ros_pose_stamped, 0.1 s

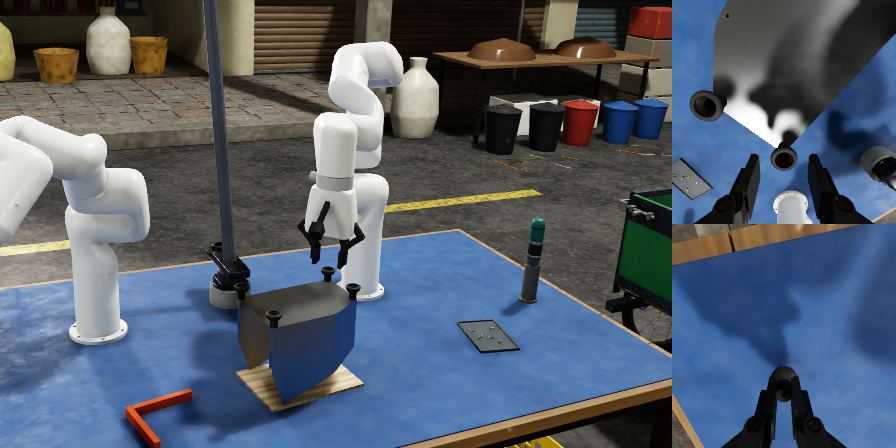R 520 -699 63, 0 0 -100, -98 18 0, 14. L 335 102 238, 0 -3 -100, -70 -71 2, 49. Camera 1766 -601 882, -84 42 -34, 43 90 5
right_pose: {position: {x: 0.5201, y: -0.6988, z: 0.0630}, orientation: {x: -0.641, y: 0.767, z: 0.001, w: 0.001}}
right_gripper: {position: 0.0141}
left_pose: {position: {x: 0.3347, y: 0.1024, z: 0.2384}, orientation: {x: 0.926, y: -0.377, z: 0.005, w: 0.014}}
left_gripper: {position: 0.0488}

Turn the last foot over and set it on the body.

right_pose: {position: {x: 0.5150, y: -0.6692, z: 0.0949}, orientation: {x: -0.617, y: 0.786, z: 0.034, w: 0.023}}
right_gripper: {position: 0.0000}
left_pose: {position: {x: 0.3412, y: 0.0982, z: 0.2602}, orientation: {x: 0.931, y: -0.356, z: 0.027, w: 0.074}}
left_gripper: {position: 0.0458}
